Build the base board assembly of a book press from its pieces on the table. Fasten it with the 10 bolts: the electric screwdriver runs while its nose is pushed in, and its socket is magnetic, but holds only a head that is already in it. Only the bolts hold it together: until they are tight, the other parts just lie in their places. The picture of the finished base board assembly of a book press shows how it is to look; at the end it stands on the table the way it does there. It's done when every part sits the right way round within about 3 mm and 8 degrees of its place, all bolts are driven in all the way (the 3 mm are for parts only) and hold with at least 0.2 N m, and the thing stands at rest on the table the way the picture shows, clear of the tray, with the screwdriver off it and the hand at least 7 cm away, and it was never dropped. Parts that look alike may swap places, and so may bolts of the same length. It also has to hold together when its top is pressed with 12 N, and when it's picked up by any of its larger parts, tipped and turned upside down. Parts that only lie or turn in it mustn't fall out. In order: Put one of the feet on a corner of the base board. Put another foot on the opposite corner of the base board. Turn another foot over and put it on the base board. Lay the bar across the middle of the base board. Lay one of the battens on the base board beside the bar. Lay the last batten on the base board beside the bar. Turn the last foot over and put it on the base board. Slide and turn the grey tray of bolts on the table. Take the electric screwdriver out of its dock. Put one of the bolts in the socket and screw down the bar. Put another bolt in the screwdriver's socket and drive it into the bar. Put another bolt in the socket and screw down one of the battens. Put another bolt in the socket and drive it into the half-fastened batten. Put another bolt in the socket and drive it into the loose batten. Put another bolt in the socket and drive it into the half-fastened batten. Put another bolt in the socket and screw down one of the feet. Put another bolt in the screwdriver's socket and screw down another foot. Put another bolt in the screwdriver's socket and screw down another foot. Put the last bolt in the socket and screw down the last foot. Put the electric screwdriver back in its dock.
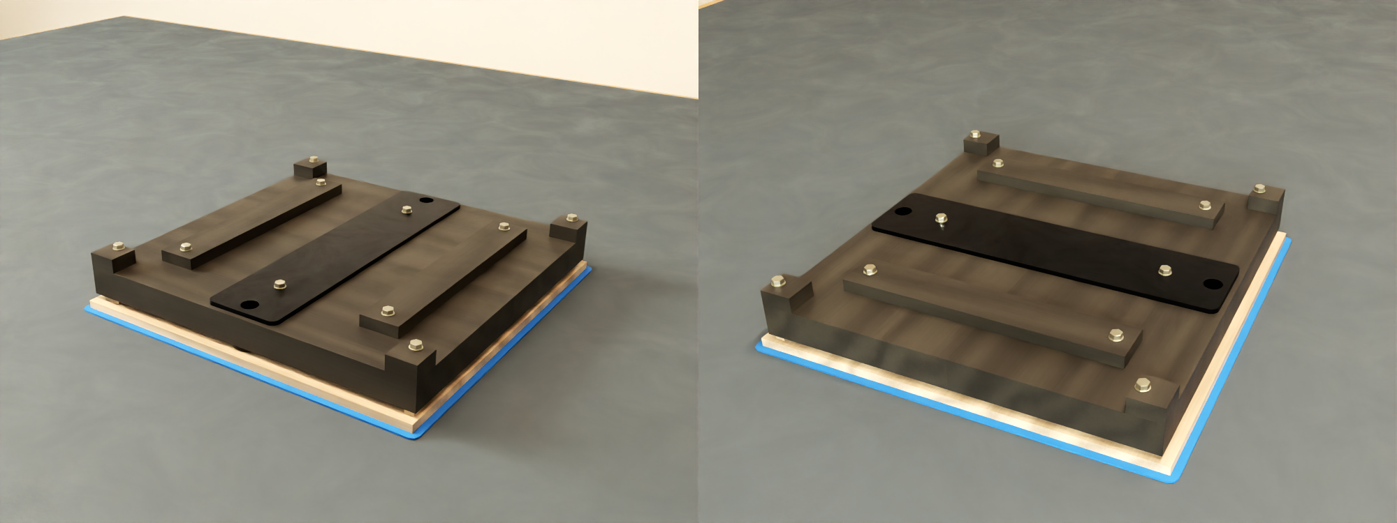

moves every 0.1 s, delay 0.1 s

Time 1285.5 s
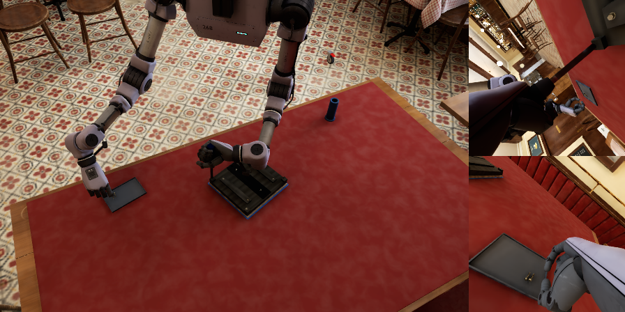C550 R377792446499600500552500415005t516532608i522561609m505544574r489540566l473537560e406724529 L464757453416505445554490416000t534436603i521461566m505462567r489467562l474469559e543736531

Li498494493m503492489r502492493l500490489
Li498494493m503492489r502492493l500490489
Li498494493m503492489r502491493l500490489
L501504501i498494493m503492489r502491493l500490489
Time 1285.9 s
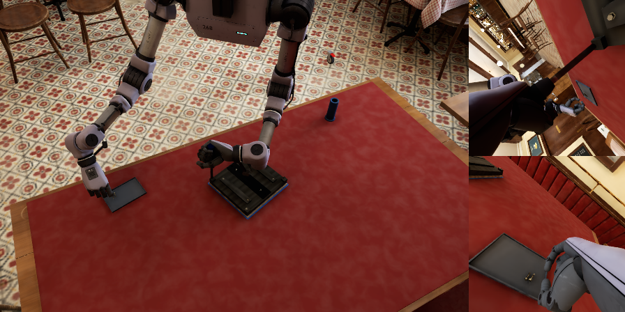C550 R377792446499600500552500415005t516532608i522561609m505544574r489540566l473537560e406724529 L464757453416505445554490416000t534436603i521461566m505462567r489467562l474469559e543736531

Li498494493m503492489r502492493l500490489
Li498494493m503492490r502492492l500490489
L501504502i498494493m503492490r502492492l500490489
Li498494493m503492489r502491493l500490489
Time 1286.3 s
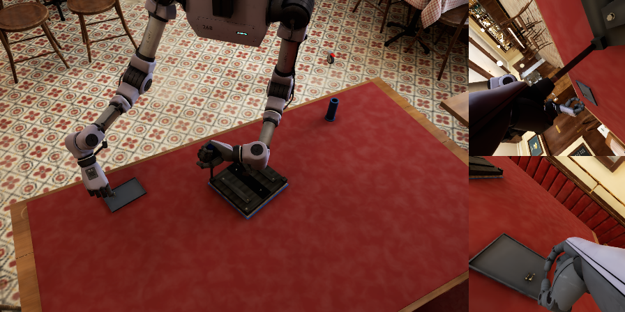C550 R377792446499600500552500415005t516532608i522561609m505544574r489540566l473537560e406724529 L464757453416505445554490416000t534436603i521461566m505462567r489467562l474469559e543736531

Li498493493m503492489r502491493l500490489
L501504501i498493493m503492489r502491493l500490489
Li498494493m503492489r502491493l500490489
Li498494493m503492489r502491493l500490489
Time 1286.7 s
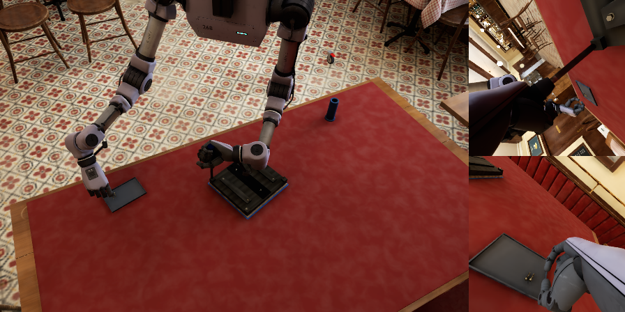C550 R377792446499600500552500415005t516532608i522561609m505544574r489540566l473537560e406724529 L464758453416505445554490416000t534436603i521461566m505462567r489467562l474469559e543736531

Li498494493m503492489r502492493l500490489
L501504501i498493493m503492490r502491493l500490489
Li498493493m503492490r502491493l500490490
Li498494493m503492490r502491493l500490489
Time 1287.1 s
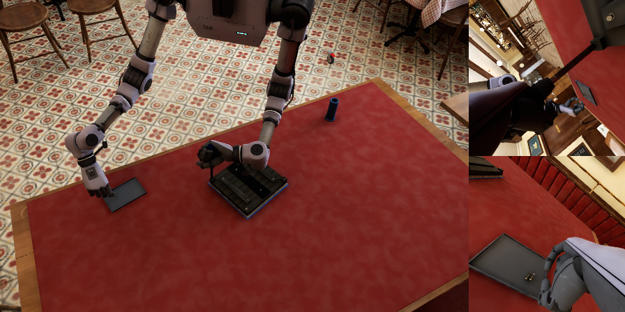C550 R377792446499600500552500415005t516532608i522561609m505544574r489540566l473537560e406724529 L464758453416505445554490417000t534436603i521461566m505462567r489467562l474469559e543736531

L501504502i498494492m503492490r502492493l500490489
Li498494492m503492490r502492493l500490489
Li498494492m503492489r502492493l500490489
Li498494493m503492489r502492492l500490489
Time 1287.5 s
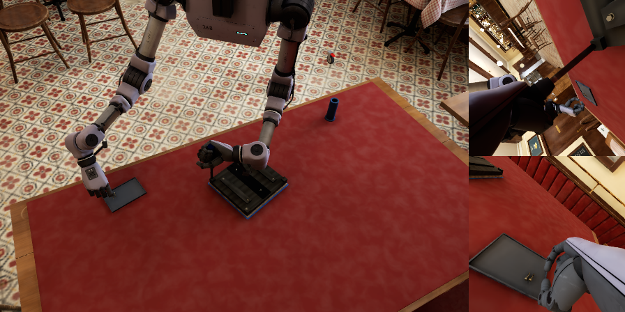C550 R377792446499600500552500415005t516532608i522561609m505544574r489540566l473537560e406724529 L464758453416504445554490417000t534436603i521461566m505462567r489467562l474469559e543736531

Li498494493m503492489r502492492l500490489
Li498494493m503492489r502491493l500490489
Li498494493m503492489r502491493l500490489
Li498494493m503492489r502491493l500490489
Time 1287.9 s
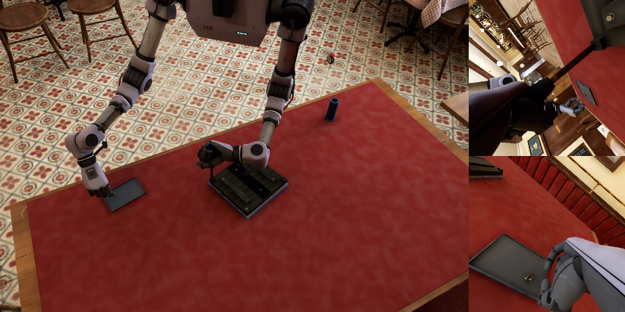C550 R377792446499600500552500415005t516532608i522561609m505544574r489540566l473537560e406724529 L464758453416504445554490416000t534436603i521461566m505462567r489467562l474469559e543736531

Li498494493m503492489r502492493l500490489
Li498494492m503492489r502492493l500490489
Li498494492m503492489r502492493l500490489
Li498494493m503492489r502492493l500490489
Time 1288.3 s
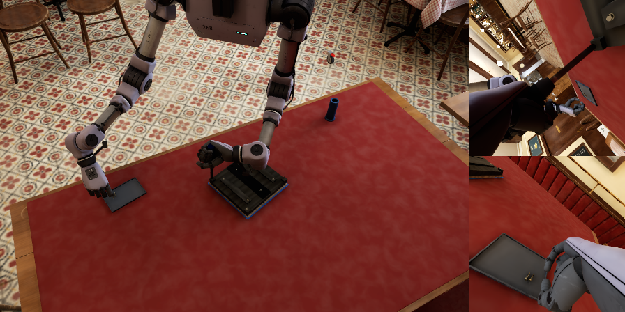C550 R377792446499600500552500415005t516532608i522561609m505544574r489540566l473537560e406724529 L464758453416504445554490416000t534436603i521461566m505462567r489467562l474469559e543736531

Li498494493m503492489r502492493l500490489
Li498494493m503492489r502492493l500490489
Li498494493m503492489r502492493l500490489
Li498494493m503492489r502492493l500490489
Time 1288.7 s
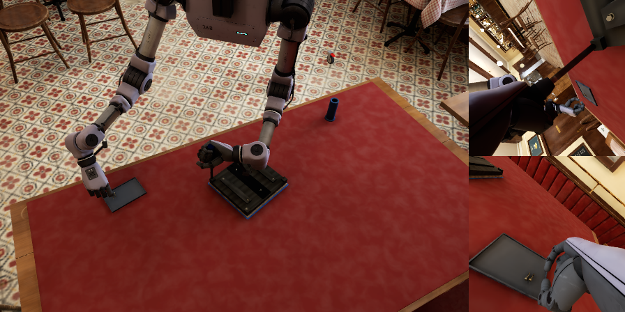C550 R377792446499600500552500415005t516532608i522561609m505544574r489540566l473537560e406724529 L464758453416504445554490416000t534436603i521461566m505462567r489467562l474469559e543736531

Li498494493m503492489r502492493l500490489
Li498494493m503492489r502492493l500490489
Li498494492m503492489r502492492l500490489
Li498494492m503492489r502492492l500490489
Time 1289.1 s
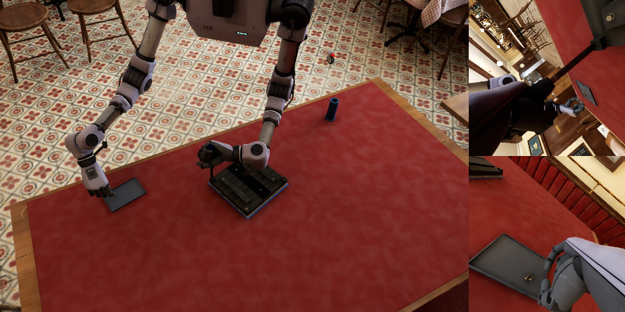C550 R377792446499600500552500415005t516532608i522561609m505544574r489540566l473537560e406724529 L464758453416504445554490416000t534436603i521461566m505462567r489467562l474469559e543736531

Li498494493m503492489r502491493l500490489
Li498494493m503492489r502491493l500490489
Li498494493m503492489r502491493l500490489
Li498494493m503492489r502492493l500490489
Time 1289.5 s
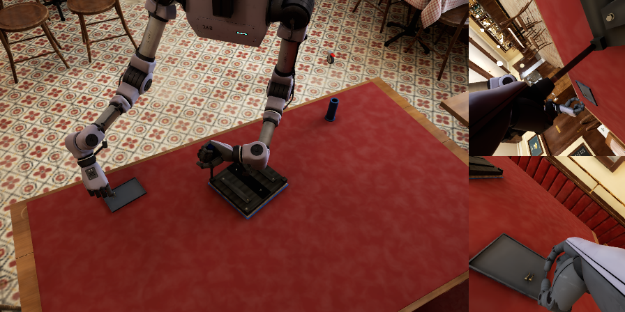C550 R377792446499600500552500415005t516532608i522561609m505544574r489540566l473537560e406724529 L464758453416504445554490416000t534436603i521461566m505462567r489467562l474469559e543736531

Li498494493m503492489r502492493l500490489
Li498494493m503492489r502492493l500490489
Li498494493m503492489r502491493l500490489
Li498494493m503492489r502491493l500490489
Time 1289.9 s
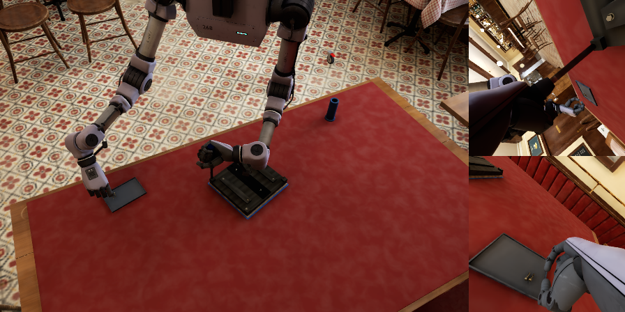C550 R377792446499600500552500415005t516532608i522561609m505544574r489540566l473537560e406724529 L464758453416504445554490416000t534436603i521461566m505462567r489467562l474469559e543736531

Li498494493m503492489r502492493l500490489
Li498494493m503492489r502492492l500490489
Li498494492m503492489r502492492l500490489
Li498494492m503492489r502492493l500490489
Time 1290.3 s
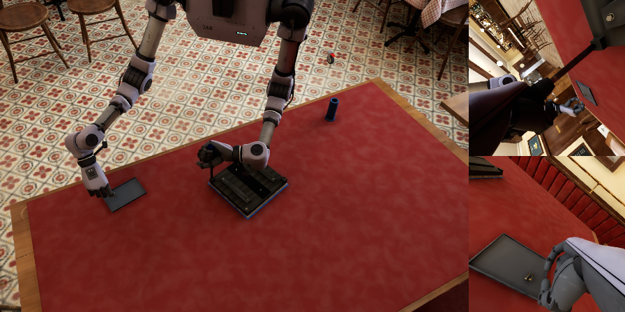C550 R377792446499600500552500415005t516532608i522561609m505544574r489540566l473537560e406724529 L464758453416504445554490416000t534436603i521461566m505462567r489467562l474469559e543736531

Li498494493m503492489r502491493l500490489
Li498494493m503492489r502491493l500490489
Li498494493m503492489r502491493l500490489
Li498494493m503492489r502492493l500490489
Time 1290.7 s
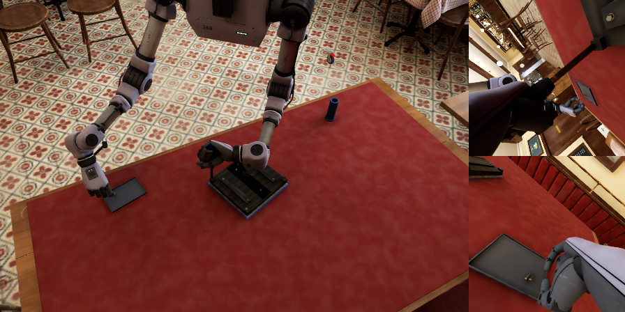C550 R377792446499600500552500415005t516532608i522561609m505544574r489540566l473537560e406724529 L464758453416504445554490416000t534436603i521461566m505462567r489467562l474469559e543736531

Li498494493m503492489r502492493l500490489
Li498494493m503492489r502492493l500490489
Li498494493m503492489r502492492l500490489
Li498494493m503492489r502492492l500490489
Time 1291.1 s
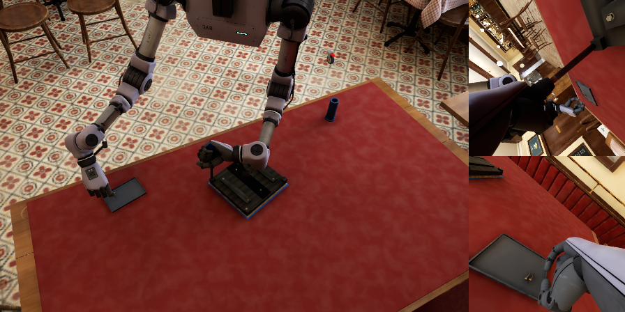C550 R377792446499600500552500415005t516532608i522561609m505544574r489540566l473537560e406724529 L464758453416504445554490416000t534436603i521461566m505462567r489467562l474469559e543736531

Li498494493m503492489r502491493l500490489
Li498494493m503492489r502491493l500490488
Li498494493m503492489r502491493l500490488
Li498494493m503492489r502492493l500490489
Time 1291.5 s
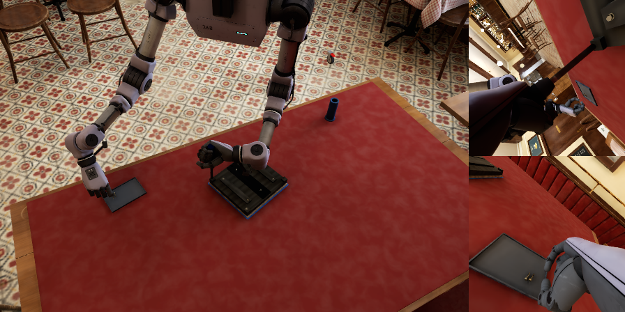C550 R377792446499600500552500415005t516532608i522561609m505544574r489540566l473537560e406724529 L464758453416504445554490416000t534436603i521461566m505462567r489467562l474469559e543736531

Li498494493m503492489r502492493l500490489
Li498494493m503492489r502491493l500490489
Li498494493m503492489r502491493l500490489
Li498494492m503492489r502492493l500490489
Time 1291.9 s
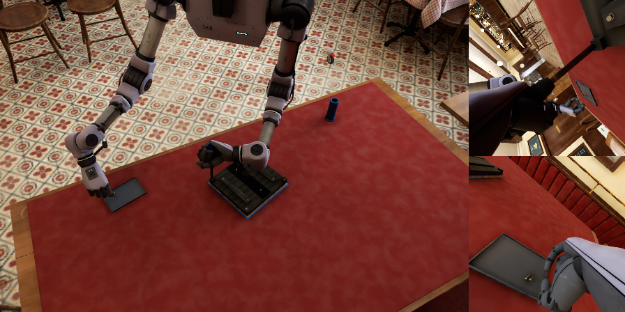C550 R377792446499600500552500415005t516532608i522561609m505544574r489540566l473537560e406724529 L464758453416504445554490416000t534436603i521461566m505462567r489467562l474469559e543736531

Li498494492m503492489r502492493l500490489
Li498494493m503492489r502492492l500490489
Li498494493m503492489r502492493l500490489
Li498494493m503492489r502491493l500490489
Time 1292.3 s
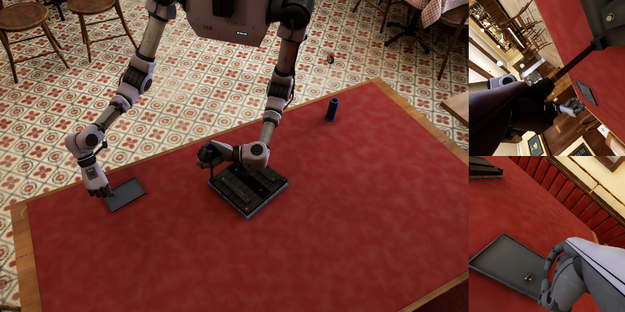C550 R377792446499600500552500415005t516532608i522561609m505544574r489540566l473537560e406724529 L464758453416504445554490416000t534436603i521461566m505462567r489467562l474469559e543736531

Li498494493m503492489r502491493l500490489
Li498494493m503492489r502491493l500490489
Li498494493m503492489r502492493l500490489
Li498494493m503492489r502492493l500490489
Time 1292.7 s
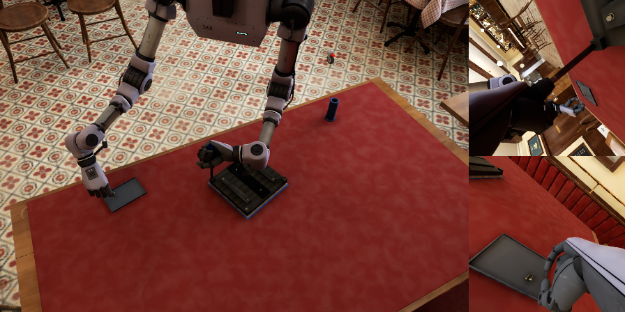C550 R377792446499600500552500415005t516532608i522561609m505544574r489540566l473537560e406724529 L464758453416504445554490416000t534436603i521461566m505462567r489467562l474469559e543736531

Li498494493m503492489r502492493l500490489
Li498494493m503492489r502491493l500490489
Li498494493m503492489r502491493l500490489
Li498494493m503492489r502492493l500490489
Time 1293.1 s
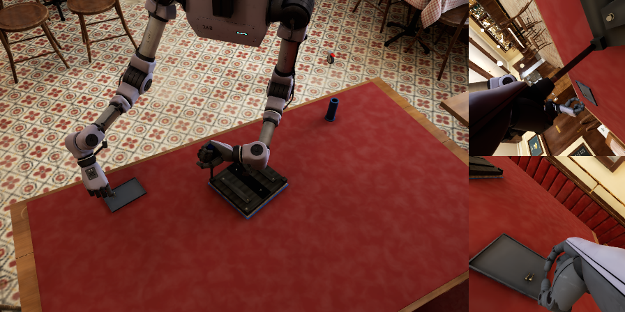C550 R377792446499600500552500415005t516532608i522561609m505544574r489540566l473537560e406724529 L464758453416504445554490416000t534436603i521461566m505462567r489467562l474469559e543736531

Li498494493m503492489r502492492l500490489
Li498494493m503492489r502492492l500490489
Li498494493m503492489r502491493l500490489
Li498494493m503492489r502491493l500490489
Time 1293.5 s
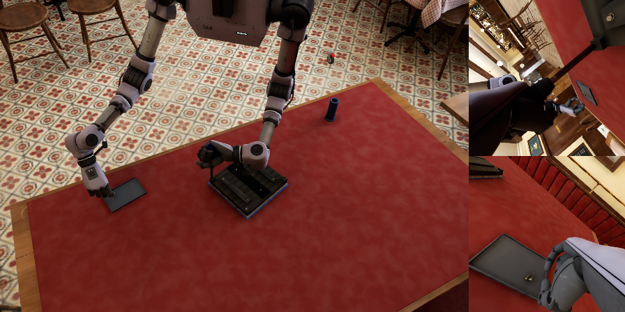C550 R377792446499600500552500415005t516532608i522561609m505544574r489540566l473537560e406724529 L464758453416504445554490416000t534436603i521461566m505462567r489467562l474469559e543736531

Li498494493m503492489r502491493l500490489
Li498494493m503492489r502491493l500490489
Li498494493m503492489r502491493l500490489
Li498494493m503492489r502492493l500490489
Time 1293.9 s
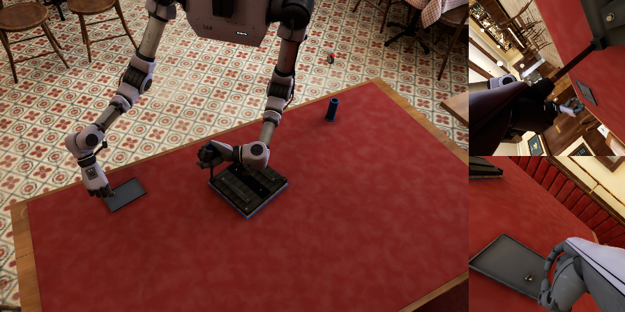C550 R377792446499600500552500415005t516532608i522561609m505544574r489540566l473537560e406724529 L464758453416504445554490416000t534436603i521461566m505462567r489467562l474469559e543736531

Li498494493m503492489r502492493l500490489
Li498494493m503492489r502492492l500490489
Li498494493m503492489r502492492l500490489
Li498494493m503492489r502491493l500490489
